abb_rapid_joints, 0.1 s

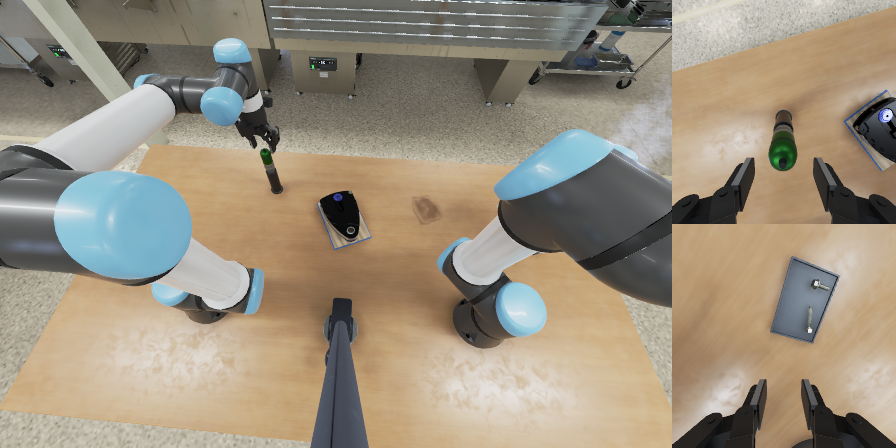R joints -52 -11 134 116 97 -2, 339 -605 113, -17 3 -99, -75 -66 11, 36. L joints 0 -5 110 106 90 165, 506 290 240, 1 0 -100, -26 -97 0, 60. Camera -95 5 846, 48 4 -88, 8 -100 0
T_ROB_R: MoveAbsJ [-51.8,-10.6,134.4,116.3,97.1,-2.4], vmax, fine, tool0;
T_ROB_R: g_MoveTo 36.4;
T_ROB_L: MoveAbsJ [-0.5,-4.5,110.4,106.1,89.9,164.5], vmax, fine, tool0;
T_ROB_L: g_MoveTo 60.1;

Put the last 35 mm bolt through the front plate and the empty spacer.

T_ROB_R: MoveAbsJ [-57.1,-10.3,137.4,126.2,98.1,-7.2], vmax, fine, tool0;
T_ROB_L: MoveAbsJ [-0.4,-4.5,110.3,106.1,90.0,164.6], vmax, fine, tool0;
